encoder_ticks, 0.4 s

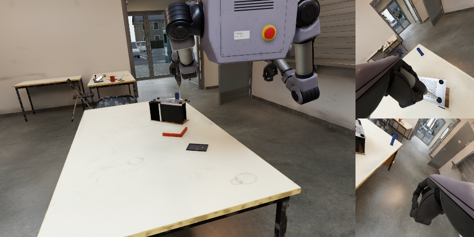R joints 8 17 123 15 -92 9, 482 -330 312, 0 0 -100, 100 0 0, 0, tips 16 41 108, 21 51 108, 5 44 69, -11 41 61, -27 38 56. L joints 48 -10 61 -15 -71 11, 728 195 336, 4 1 -100, -99 -11 -4, 24, tips 15 -21 124, 22 -62 125, 5 -58 125, -12 -43 56, -28 -40 51. Torso joints 589. Base. Camera -836 296 591, 94 -5 -33, -7 -99 -7
2134,2246,3446,2220,999,2153,0,16,41,108,21,51,108,5,44,69,-11,41,61,-27,38,56,2594,1937,2739,1882,1244,2173,24,15,-21,124,22,-62,125,5,-58,125,-12,-43,56,-28,-40,51,589,0,0,2048

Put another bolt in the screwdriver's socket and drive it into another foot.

2135,2246,3445,2220,999,2153,0,17,42,107,21,50,108,5,44,68,-12,41,61,-27,38,56,2596,1938,2738,1883,1243,2173,10,20,-62,108,20,-39,115,5,-43,116,-12,-43,56,-27,-40,51,589,0,0,2048
